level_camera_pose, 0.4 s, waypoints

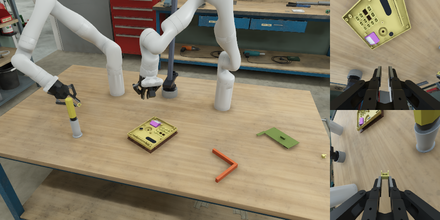R -474 695 1127, 67 74 3, -59 55 -59, 14. L -96 603 1037, -16 93 33, -95 -5 -31, 16. Camera 812, -1 55 83, 100 1 0
R381674532567574503441555441014 L476651509484593533405495469016

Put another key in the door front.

R416668533586549487461548422000 L451647519479587544404474505016
